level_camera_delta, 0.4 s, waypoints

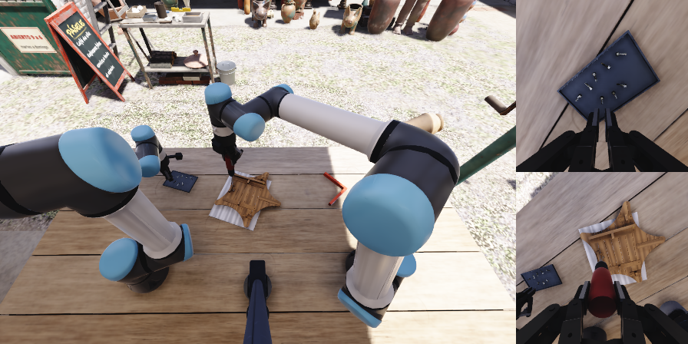R -114 605 505, 0 100 0, 82 0 -57, 34. L -427 795 547, 0 100 0, 56 0 -83, 8. Camera 855, 0 81 59, 100 0 0

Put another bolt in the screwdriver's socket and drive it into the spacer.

R503515497500500500466 L500500500500500500501
